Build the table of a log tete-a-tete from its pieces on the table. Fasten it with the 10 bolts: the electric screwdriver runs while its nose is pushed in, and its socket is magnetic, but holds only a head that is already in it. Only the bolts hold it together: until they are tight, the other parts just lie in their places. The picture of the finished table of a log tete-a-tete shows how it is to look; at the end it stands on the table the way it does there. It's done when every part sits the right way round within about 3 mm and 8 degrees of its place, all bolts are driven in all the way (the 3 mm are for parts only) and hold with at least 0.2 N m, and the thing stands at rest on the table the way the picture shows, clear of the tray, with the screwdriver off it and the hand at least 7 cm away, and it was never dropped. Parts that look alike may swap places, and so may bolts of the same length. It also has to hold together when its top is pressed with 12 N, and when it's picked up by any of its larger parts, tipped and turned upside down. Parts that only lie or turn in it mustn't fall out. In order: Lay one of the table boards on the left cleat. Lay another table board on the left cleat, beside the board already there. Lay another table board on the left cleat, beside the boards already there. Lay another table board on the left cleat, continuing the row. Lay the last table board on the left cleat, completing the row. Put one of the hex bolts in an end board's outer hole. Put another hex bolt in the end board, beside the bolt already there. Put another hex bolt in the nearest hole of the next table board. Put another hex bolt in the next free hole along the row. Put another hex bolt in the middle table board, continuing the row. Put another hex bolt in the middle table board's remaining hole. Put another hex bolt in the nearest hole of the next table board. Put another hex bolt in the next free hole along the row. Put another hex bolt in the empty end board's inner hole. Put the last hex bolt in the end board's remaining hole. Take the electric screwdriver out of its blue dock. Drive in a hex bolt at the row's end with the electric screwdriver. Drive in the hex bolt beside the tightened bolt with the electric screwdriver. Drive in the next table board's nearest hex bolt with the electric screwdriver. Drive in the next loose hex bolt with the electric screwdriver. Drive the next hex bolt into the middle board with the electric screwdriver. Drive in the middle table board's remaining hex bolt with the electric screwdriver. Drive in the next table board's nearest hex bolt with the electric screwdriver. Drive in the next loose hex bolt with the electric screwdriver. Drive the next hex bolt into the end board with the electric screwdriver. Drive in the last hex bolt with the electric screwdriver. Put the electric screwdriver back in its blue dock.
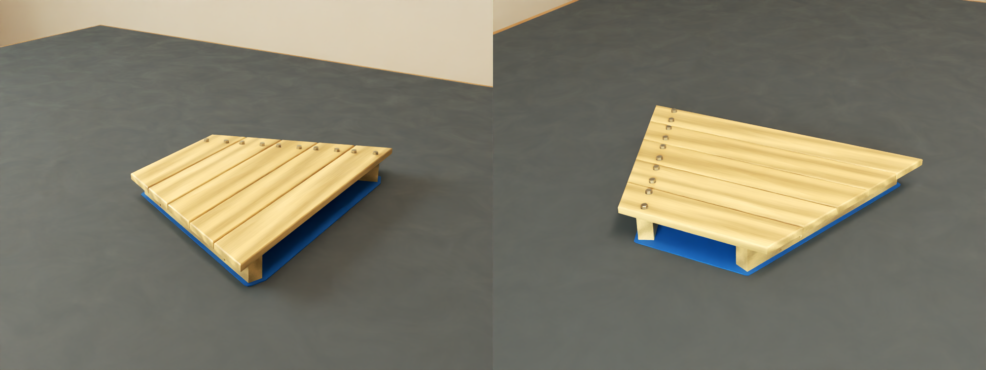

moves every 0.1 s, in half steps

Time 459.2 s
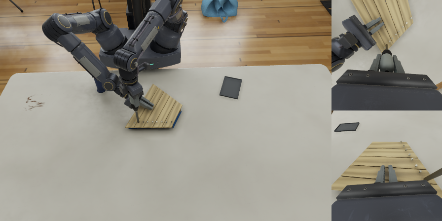C551 R476745451580557481476500403010e384650480 L460711429500600500559500419033e500630493

hold
hold
hold
L501512502
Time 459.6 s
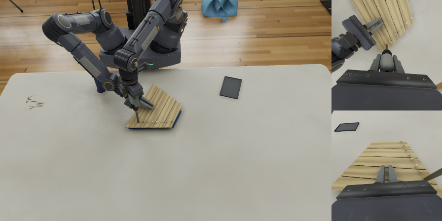C551 R476745451580557481476500403010e384650480 L460711429500600500559500419033e500630493

hold
hold
hold
hold
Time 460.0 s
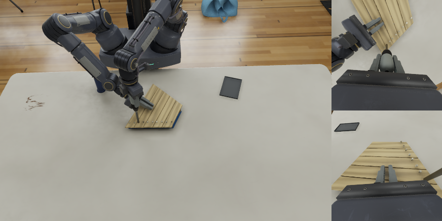C551 R476745451580557481476500403010e384650480 L461711429500600500559500419033e500630493

hold
hold
L500512504
hold
